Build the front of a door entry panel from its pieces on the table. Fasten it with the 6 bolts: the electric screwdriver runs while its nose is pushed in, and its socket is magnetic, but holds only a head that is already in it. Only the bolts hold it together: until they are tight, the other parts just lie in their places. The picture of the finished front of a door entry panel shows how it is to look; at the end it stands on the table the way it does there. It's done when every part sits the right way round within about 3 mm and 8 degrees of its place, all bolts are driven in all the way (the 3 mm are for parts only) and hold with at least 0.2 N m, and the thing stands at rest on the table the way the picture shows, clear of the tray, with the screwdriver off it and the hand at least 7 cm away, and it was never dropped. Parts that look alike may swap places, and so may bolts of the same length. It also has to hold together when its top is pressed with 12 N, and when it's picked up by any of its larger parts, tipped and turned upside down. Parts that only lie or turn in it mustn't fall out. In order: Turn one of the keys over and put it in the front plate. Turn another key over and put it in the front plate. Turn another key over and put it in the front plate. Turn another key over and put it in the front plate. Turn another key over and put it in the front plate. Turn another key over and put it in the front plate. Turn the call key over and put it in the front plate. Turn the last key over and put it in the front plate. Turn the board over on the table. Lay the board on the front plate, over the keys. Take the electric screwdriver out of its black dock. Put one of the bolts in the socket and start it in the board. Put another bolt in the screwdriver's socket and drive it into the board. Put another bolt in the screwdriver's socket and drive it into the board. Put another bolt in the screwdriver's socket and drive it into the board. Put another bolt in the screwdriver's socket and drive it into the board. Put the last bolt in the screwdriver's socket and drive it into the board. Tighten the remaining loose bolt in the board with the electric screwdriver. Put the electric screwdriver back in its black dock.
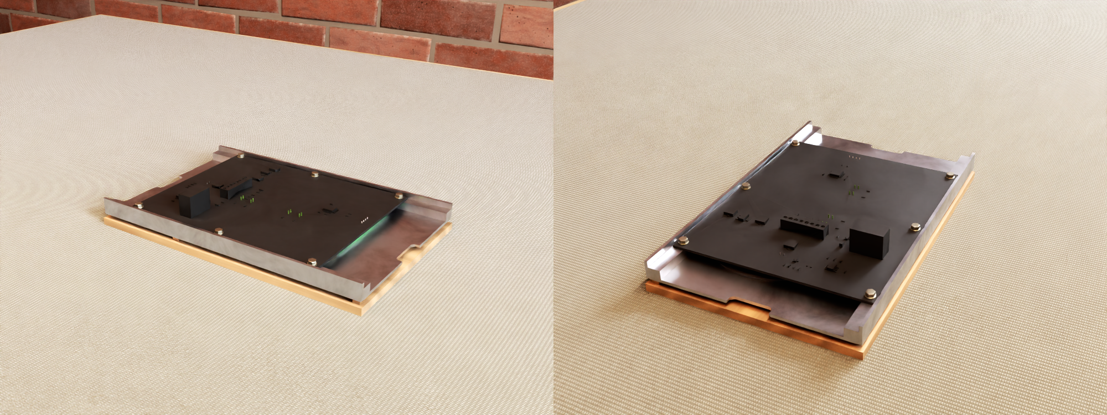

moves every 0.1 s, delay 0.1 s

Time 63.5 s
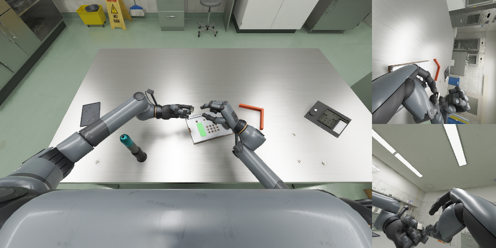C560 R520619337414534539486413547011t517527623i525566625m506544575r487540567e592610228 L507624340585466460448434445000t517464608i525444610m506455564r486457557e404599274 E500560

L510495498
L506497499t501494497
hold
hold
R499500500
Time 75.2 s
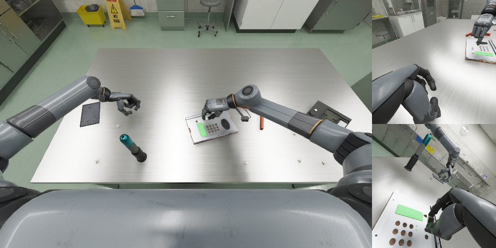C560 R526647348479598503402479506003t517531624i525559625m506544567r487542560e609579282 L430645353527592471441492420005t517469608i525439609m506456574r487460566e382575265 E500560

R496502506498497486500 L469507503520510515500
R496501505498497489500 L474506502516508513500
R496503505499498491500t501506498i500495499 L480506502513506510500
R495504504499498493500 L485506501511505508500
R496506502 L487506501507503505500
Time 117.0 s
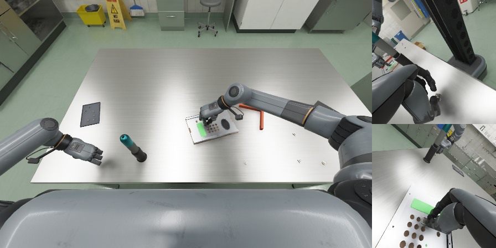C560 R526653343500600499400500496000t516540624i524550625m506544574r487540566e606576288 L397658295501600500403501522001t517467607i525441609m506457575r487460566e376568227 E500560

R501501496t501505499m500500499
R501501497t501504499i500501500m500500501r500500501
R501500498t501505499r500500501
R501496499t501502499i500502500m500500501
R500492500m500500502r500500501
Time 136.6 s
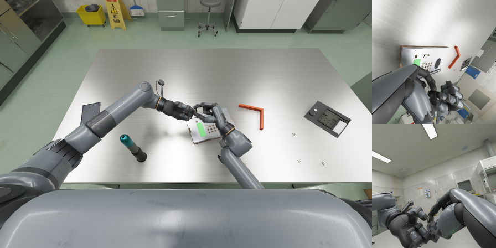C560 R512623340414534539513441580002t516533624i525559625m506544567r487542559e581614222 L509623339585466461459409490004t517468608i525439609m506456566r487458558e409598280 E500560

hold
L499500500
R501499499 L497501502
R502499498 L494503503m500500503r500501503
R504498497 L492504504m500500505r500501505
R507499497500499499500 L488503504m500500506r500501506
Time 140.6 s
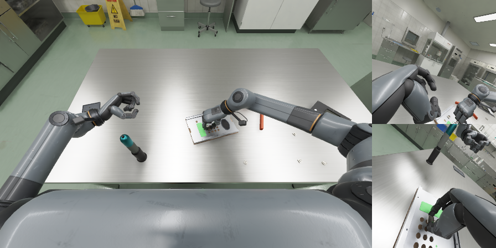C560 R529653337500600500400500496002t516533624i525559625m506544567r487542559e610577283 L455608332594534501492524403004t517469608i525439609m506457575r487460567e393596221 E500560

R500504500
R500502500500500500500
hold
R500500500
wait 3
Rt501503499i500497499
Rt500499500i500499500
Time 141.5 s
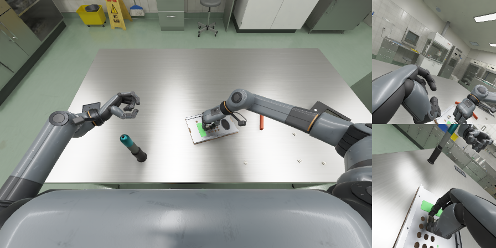C560 R529654337500600500400500496002t516533624i525560625m506544567r487542559e609577283 L455608332594534501492524403004t517469608i525439609m506457575r487460567e393596221 E500560

Ri500501500
Rt500499500i500502500
Rt500498500i500503500
Rt500497500i500503500
hold
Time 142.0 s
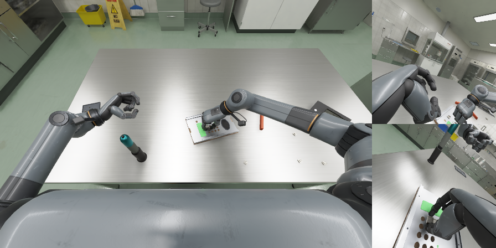C560 R529654337500600500400500496006t516530624i525563625m506544567r487542559e609577283 L455608332594534501492524403004t517469608i525439609m506457575r487460567e393596221 E500560

hold
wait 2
R500498500t500498500i500501500
R499495500
R499490500i500502500m500500503r500499503
R499486500t501499500m500500505r500499505
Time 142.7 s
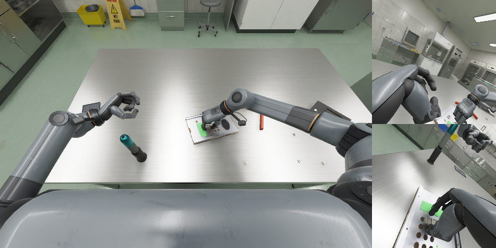C560 R528653337500600500400500496010t516527624i525564625m506544567r487542560e610576283 L455608332594534501492524403004t517469608i525439609m506457575r487460567e393596221 E500560

R500482501m500500506r500499505
R500478501r500499504
R501482500m500500503
R500492499
R500498500r500500501
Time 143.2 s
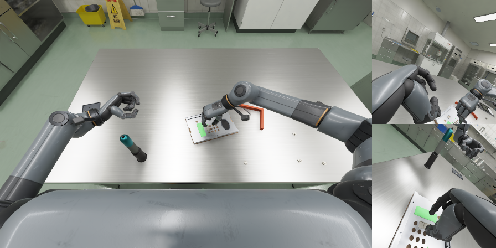C560 R528644337500600500400500496011t517527624i525566625m506544575r487540566e612572283 L455608332594534501492524403004t517469608i525439609m506457575r487460567e393596221 E500560

hold
hold
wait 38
Rt500498500i500503501
Rt499488502i501514503
Rt500474501i503528501
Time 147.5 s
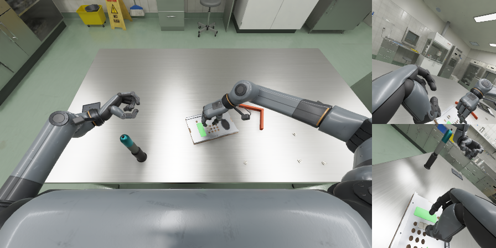C560 R528643337500600500400500496018t517523624i526571627m506544575r487540567e612572284 L455608332594534501492524403004t517469608i525439609m506457575r487460567e393596221 E500560

Rt500467499i503533498
Rt501473496i503524496
hold
hold
hold
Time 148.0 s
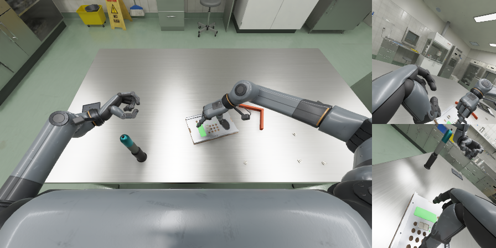C560 R528643337500600500400500496069t517489622i529605624m506544575r487540567e612572284 L455608332594534501492524403004t517469608i525439609m506457575r487460567e393596221 E500560

hold
Rt500499500 Lt500500501i500499502
Lt500506506i501491509
Lt499521515i502475516
Lt500534514i503465512
Lt501535507i503471505
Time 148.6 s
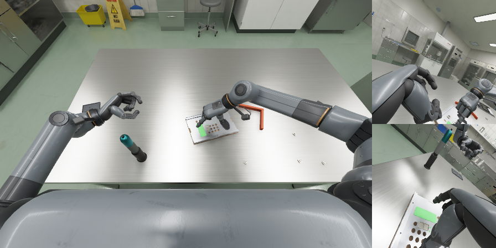C560 R528643337500600500400500496071t517487622i529605624m506544575r487540567e612572283 L455608332594534501492524403037t516489622i527413625m506457575r487460567e393596221 E500560

Lt501523500i502481498
Lt500511498
hold
Li500499500
hold
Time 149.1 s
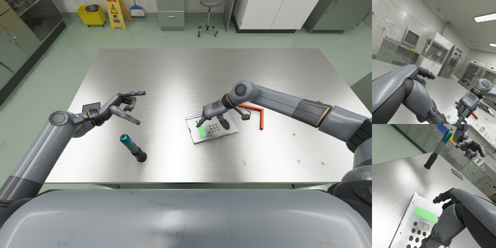C560 R528643337500600500400500496071t517487622i529605624m506544575r487540567e612572283 L455608332594534501492524403071t517512622i529394623m506457575r487460567e393596221 E500560

hold
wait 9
R501500499t500502500i499494501
R506497492500500501500t500507502i499488501
R513495483500499503500t500511502i499485499
R522501472500498504500t500514500i499488495
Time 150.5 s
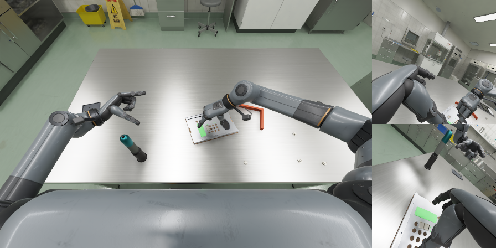C560 R530643335499600500400499496061t517491623i528595625m506544575r487540567e615571279 L455608332594534501492524403071t517513622i529395624m506457575r487460567e393596221 E500560

R528509464500498505500t500513495i499488487
R531514460500499505500t500510491i499489486
R532513460t500511485i499490490
R529510464499501500500t500511488i499490496
R526507469499502498500t500511493i499490499
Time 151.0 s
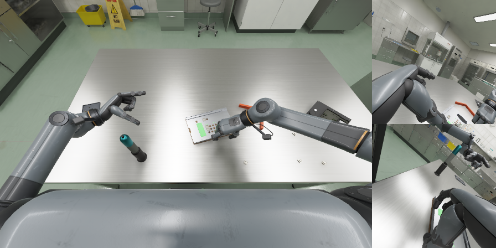C560 R546647316493600500400493494030t517513612i527575609m506544575r487540567e625564260 L455608332594534501492524403071t517513622i529395624m506457575r487460567e393596221 E500560

R521504477500503497500t500510498i499488500
R517502482500503496500t500511500i500495500
R512503487499503496500t500509500i500495500
R508505490499502496500t500507500
R504504495500501498500t500496499i500498499
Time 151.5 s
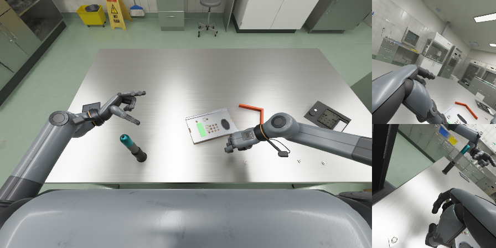C560 R555650305499600500400499499008t517528608i525563609m506544575r487540567e628556253 L455608332594534501492524403071t517513622i529395624m506457575r487460567e393596221 E500560

R502501498t500500498i499493497m500500498r500500498
Rt501506497i499489495m500500497r500500497
Rt502513495i499487493m500500497r500500497
Rt501511496i499492496m500500497r500500497
Rt499497503i501510505m500500503r500500503
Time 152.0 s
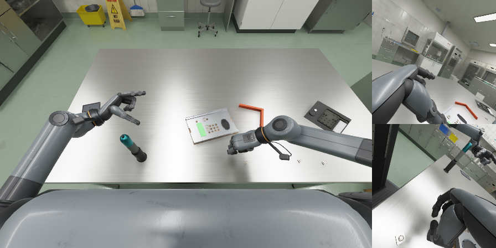C560 R556650304500600500400500500000t519536604i524550603m506544572r487540564e628555253 L455608332594534501492524403071t517513622i529395624m506457575r487460567e393596221 E500560

hold
hold
hold
hold
hold
hold
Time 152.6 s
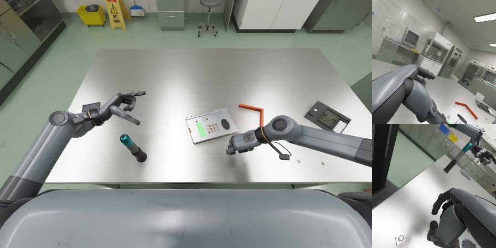C560 R556650304500600500400500499005t517531608i525561609m506544575r487540567e628555253 L455608332594534501492524403071t517513622i529395624m506457575r487460567e393596221 E500560

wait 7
R502501498500498499500t500502499
R509503493500494498500t501506498i500496498m500500499r500500499
R515504488501490498500t501510496i499492496m500500497r500500497
R519505485500490499500t502513494i499489494
R520507485499491500500t501510496i499492496m500500497r500500497
R518510488499492501500t499493503i500506504m500500502r500500502
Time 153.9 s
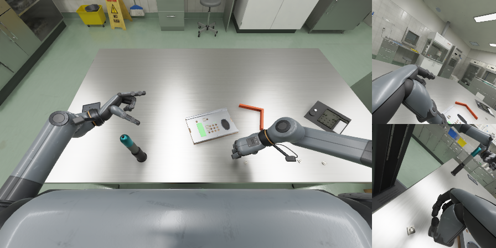C560 R563652299502600500401502486000t518541604i525553605m506544572r487540564e628553250 L455608332594534501492524403071t517513622i529395624m506457575r487460567e393596221 E500560

R515511491500494501500t499492504m500500503
R509511495500497501500
R505510497499498501500
hold
hold
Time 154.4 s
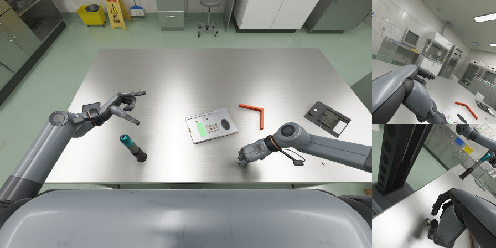C560 R569658295499600499403499478001t517534608i525559609m506544575r487540566e628555249 L455608332594534501492524403071t517513622i529395624m506457575r487460567e393596221 E500560

hold
R500500500
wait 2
R500502500
R500503500
R500504500
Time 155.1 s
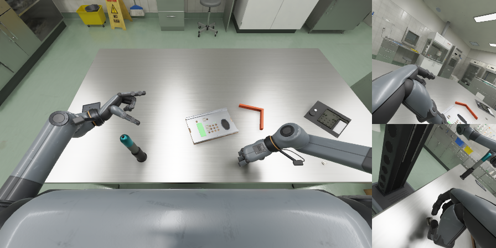C560 R569659295500600499403500478001t517534608i525559609m506544575r487540566e628556249 L455608332594534501492524403071t517513622i529395624m506457575r487460567e393596221 E500560

R501504500
R501503500
R500503500
R499503500
R500502500
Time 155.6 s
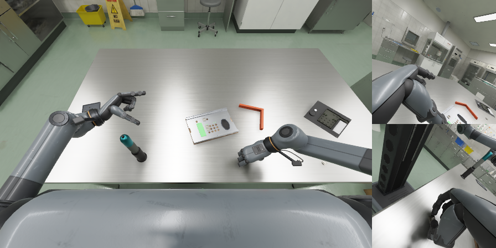C560 R569660296500600499402500478001t517534607i525559609m506544575r487540566e628557250 L455608332594534501492524403071t517513622i529395624m506457575r487460567e393596221 E500560

R500500500
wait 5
Rt500501500
Rt500505500i500495500
hold
Rt500504500i500495500
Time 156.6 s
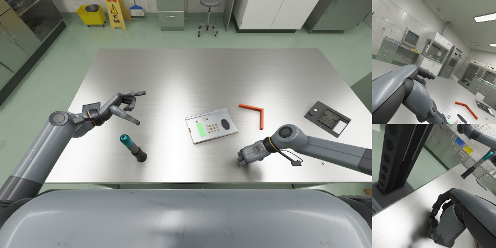C560 R569660296500600499402500478000t517536608i525557609m506544575r487540566e628557250 L455608332594534501492524403071t517513622i529395624m506457575r487460567e393596221 E500560

Rt500500499i500499499
Rt501503498i500497497m500500498r500500499
Rt501504497i500496496m500500497r500500497
Rt501505498i500495497m500500497
Rm500500497r500500497
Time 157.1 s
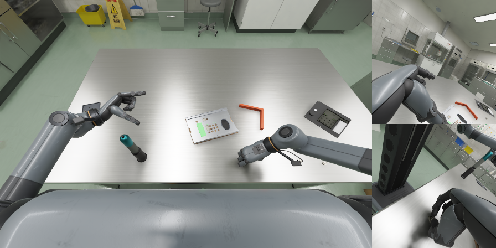C560 R569660296500600499402500478000t517536607i525557609m506544572r487540564e628557250 L455608332594534501492524403071t517513622i529395624m506457575r487460567e393596221 E500560

Rm500500497r500500497
Rm500500497r500500497
Rm500500497r500500497
Rm500500497r500500497
Rm500500497
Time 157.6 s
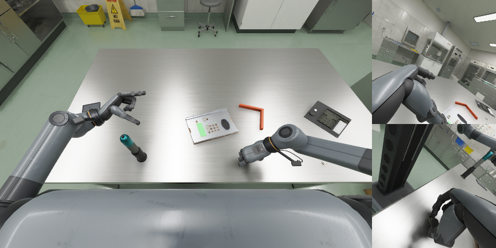C560 R569660296500600499402500478000t517536607i525556609m506544567r487540559e628557250 L455608332594534501492524403071t517513622i529395624m506457575r487460567e393596221 E500560

Rm500500497r500501498
hold
Rm500501498r500501499
Rr500501499
Rr500501499
Rr500501499
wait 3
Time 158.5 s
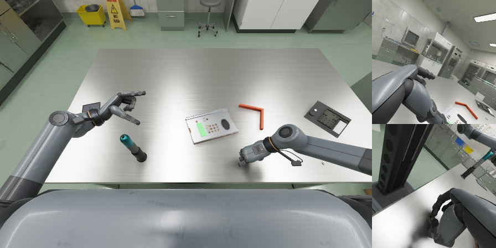C560 R569660296500600499402500478000t517536607i525556609m506545563r486543556e628557250 L455608332594534501492524403071t517513622i529395624m506457575r487460567e393596221 E500560

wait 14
R500499500 L501500500t500497501i500504501
R500496501 L503499501498500500500t500491501i499509501
R500492501 L506498502496500500500t500489502i499511501
R497486502 L507499503494500501500t500489500i499512500
R494482504499501500500 L508500503492500501500t500488500i499512500
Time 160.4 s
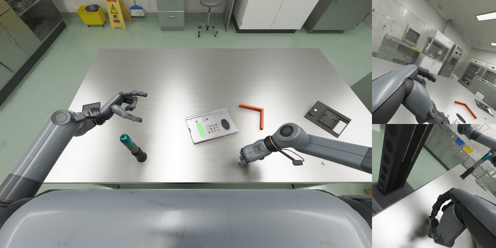C560 R568657296500600500403500478000t517536607i525556609m506545563r486543556e628555250 L457608333594535499492519402053t517501624i528408625m506457575r487460567e390593223 E500560

R492482508497503501500 L509501503490500501500t500489500i499511500
R490484510494505503500 L509501503489500502500t500487500i499512500
R489486512491508504500 L511502504489500502500t500488500i499512500
R489489512488510505500 L512503504488500502500t500490500i499512500
R489490513487511506500 L512503504487500502500t500492500i499511500
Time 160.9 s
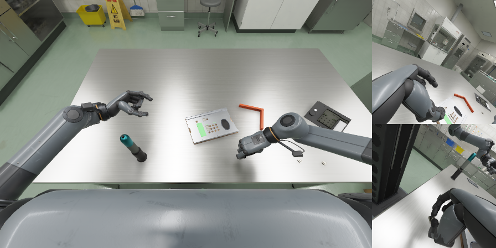C560 R563649301494599487401492490000t517536607i525556609m506545563r486543556e628556253 L463609334593536491491498400025t517483624i526427625m506457575r487460567e383585231 E500560

R488491513487511506500 L512504504487500503500t500493500i500506500
R489493512488511506500 L512504505488499503500i500502500
R489494511488511506500 L511504505488499503500i499506499m500500499r500500499
R489494511488511507500 L511504505487499503500t500494499i499510498m500500497r500500497
R490494511488511507500 L511504505487499504500t500493498i499510497
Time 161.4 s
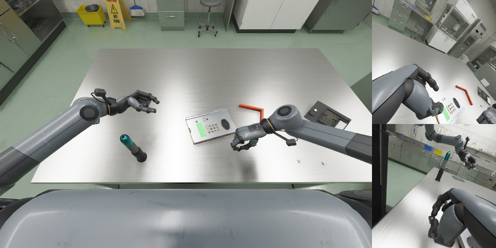C560 R556644307478592467403481514000t517536607i525556609m506545563r486543556e626563257 L469611337591538483493473404011t517475624i525438624m506457574r487460565e379580243 E500560

R490495510488511506500 L511504505488499504500t500499500i501496501m500500499r500500499
R489496509488511506500 L511503504488499504500t500501501m500500502r500500503
R490495510489511506500 L512503504488499504500r500500503
R491495510489511506500 L512503504488499504500i500498500
R490495510488511507500 L511503504487499504500
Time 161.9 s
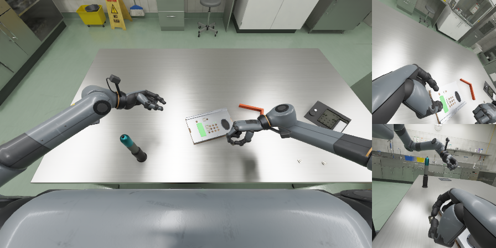C560 R550641312460579454410476538000t517536607i525556609m506545563r486543556e624569259 L476613339589539475497451413012t517474624i525434625m506457574r487460567e381580254 E500560

R490496510488511507500 L510503504488499504500
R490496509489511507500 L510503504488499504500
R490496508489511507500 L510503504488499504500
R491496508488511507500 L511502504488498504500
R491496509488511507500 L511502504488498505500
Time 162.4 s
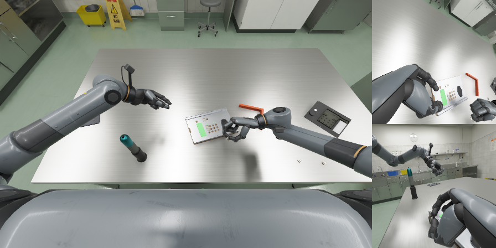C560 R544638317438559448425477563000t517536607i525556609m506545563r486543556e622574259 L482615341586539468504431428012t517474624i525434625m506457574r487460567e385581265 E500560

R491497509489511506500 L510503505488498505500
R491497509489511506500 L509503505488498505500
R490496508489511507500 L509503503489498505500
R491496507489511507500 L509502503489498505500
R491497507489511507500 L509502503488497505500
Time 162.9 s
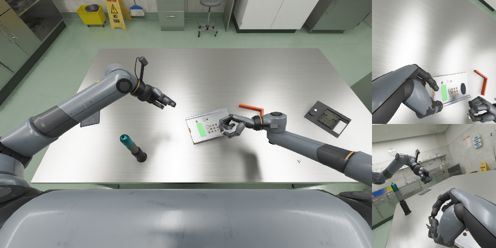C560 R539636321423542451441483579000t517536607i525556609m506545563r486543556e620579257 L486616343584538463512418444012t517474624i525434625m506457574r487460567e390581275 E500560

R491497507489510507500 L508502503488497505500
R491497507489510507500 L508502503489497505500
R491497507489511507500 L507501503489497505500
R491497506489511508500 L507502502489497505500
R491497506489510508500 L507502502489497505500
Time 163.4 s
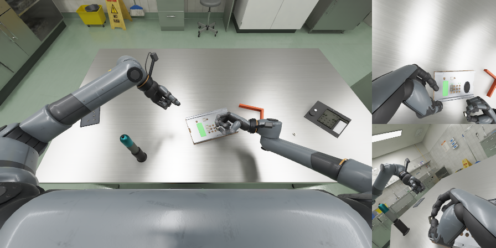C560 R533633325410521461459495591000t517536608i525556609m506545563r486543556e619583254 L490617344583537459523410464012t517474624i525434625m506457574r487460567e396581285 E500560

R491498506489510507500 L506502502488496505500
R491498506488510507500 L506501502488496505500
R490497505488510507500 L506501502489496505500
R490497505489510507500 L506500501489496505500
R490497505489510507500 L505500500490495505500
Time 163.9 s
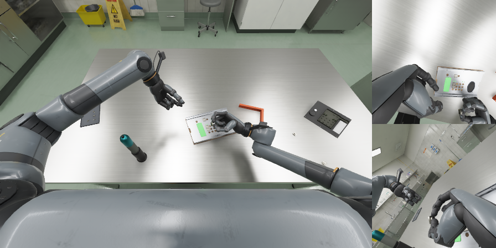C560 R528631329403501476476511596000t517536608i525556609m506545563r486543556e617588249 L494618345583536457533407486012t517474624i525434625m506457574r487460567e403580292 E500560

R491497505489510508500 L505500500490495505500
R492497505489510508500 L504500500490495504500
R491497505489510507500 L504500500491496503500
R490497505488510507500i500495498 L502500500492496503500
R490496505488510508500 L502500500493496503500
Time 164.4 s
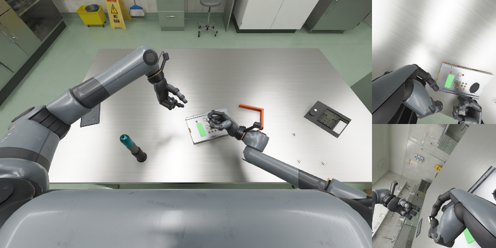C560 R523629333401484495491530595000t517536608i525556609m506545563r486543556e613594243 L496618345584534459540409506012t517474624i525434625m506457574r487460567e407579296 E500560

R490496504489510508500t502506497 L502500499494497503500
R490497504488510507500 L502500499494497503500
R490497504488510507500 L502500499495497502500
R489497503488510508500 L502500498496497502500
R489497504488510508500 L503500498497498501500e501497503
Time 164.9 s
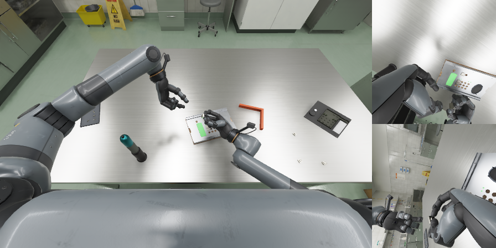C560 R517627336406471518502550587000t518536608i525556609m506545563r486543556e605602233 L497618345585534460544412518012t517474624i525434625m506457574r487460567e409579298 E500560

R490496504489509507500 L505500498498499501500
R492497504490508507500 L505502497
R493497503491507506500 L505502496
R493497503493505504500 L505501497
R491497503495503503500t501505497 L504501498
